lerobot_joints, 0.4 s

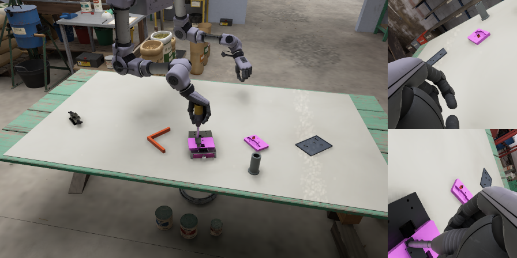R joints -14 -2 116 10 -70 -56, 388 -254 150, 15 -32 -94, 68 72 -13, 24, tips 16 26 125, 22 66 126, 5 63 125, -12 57 122, -30 58 109. L joints -10 18 104 49 -56 -45, 420 269 120, 13 -12 -98, -76 63 -18, 1, tips 15 -35 108, 22 -58 109, 5 -44 74, -11 -40 66, -27 -37 59. Torso joints 605. Base. Camera 801 -1189 827, -34 74 -58, 90 43 1
{"right_j1.pos": -13.7, "right_j2.pos": -1.8, "right_j3.pos": 116.1, "right_j4.pos": 9.6, "right_j5.pos": -70.1, "right_j6.pos": -55.7, "right_grip.pos": 25, "right_thumb_x.pos": 15.8, "right_thumb_y.pos": 25.5, "right_thumb_z.pos": 124.6, "right_index_x.pos": 22.1, "right_index_y.pos": 65.7, "right_index_z.pos": 126.1, "right_middle_x.pos": 5.0, "right_middle_y.pos": 62.8, "right_middle_z.pos": 124.9, "right_ring_x.pos": -11.6, "right_ring_y.pos": 56.8, "right_ring_z.pos": 121.7, "right_little_x.pos": -30.4, "right_little_y.pos": 58.1, "right_little_z.pos": 109.3, "left_j1.pos": -10.5, "left_j2.pos": 18.2, "left_j3.pos": 103.8, "left_j4.pos": 49.2, "left_j5.pos": -55.9, "left_j6.pos": -44.5, "left_grip.pos": 1, "left_thumb_x.pos": 15.1, "left_thumb_y.pos": -34.7, "left_thumb_z.pos": 107.9, "left_index_x.pos": 21.9, "left_index_y.pos": -57.8, "left_index_z.pos": 109.2, "left_middle_x.pos": 5.0, "left_middle_y.pos": -43.8, "left_middle_z.pos": 74.1, "left_ring_x.pos": -11.3, "left_ring_y.pos": -40.0, "left_ring_z.pos": 66.2, "left_little_x.pos": -27.0, "left_little_y.pos": -37.3, "left_little_z.pos": 59.3, "t1.pos": 605.4, "forward.pos": 0.0, "left.pos": 0.0, "turn_left.pos": 0.0}

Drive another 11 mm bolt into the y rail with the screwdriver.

{"right_j1.pos": -13.8, "right_j2.pos": -1.9, "right_j3.pos": 115.9, "right_j4.pos": 9.5, "right_j5.pos": -70.0, "right_j6.pos": -55.8, "right_grip.pos": 44, "right_thumb_x.pos": 15.4, "right_thumb_y.pos": 18.0, "right_thumb_z.pos": 124.0, "right_index_x.pos": 23.2, "right_index_y.pos": 74.5, "right_index_z.pos": 126.0, "right_middle_x.pos": 5.0, "right_middle_y.pos": 74.5, "right_middle_z.pos": 125.9, "right_ring_x.pos": -12.9, "right_ring_y.pos": 73.2, "right_ring_z.pos": 121.7, "right_little_x.pos": -33.6, "right_little_y.pos": 73.8, "right_little_z.pos": 109.3, "left_j1.pos": -10.5, "left_j2.pos": 18.2, "left_j3.pos": 103.9, "left_j4.pos": 49.2, "left_j5.pos": -55.9, "left_j6.pos": -44.5, "left_grip.pos": 1, "left_thumb_x.pos": 15.2, "left_thumb_y.pos": -35.2, "left_thumb_z.pos": 107.9, "left_index_x.pos": 21.5, "left_index_y.pos": -57.1, "left_index_z.pos": 109.1, "left_middle_x.pos": 5.0, "left_middle_y.pos": -43.8, "left_middle_z.pos": 74.2, "left_ring_x.pos": -11.4, "left_ring_y.pos": -40.1, "left_ring_z.pos": 65.6, "left_little_x.pos": -27.2, "left_little_y.pos": -37.2, "left_little_z.pos": 58.7, "t1.pos": 605.3, "forward.pos": 0.3, "left.pos": 0.0, "turn_left.pos": 0.0}
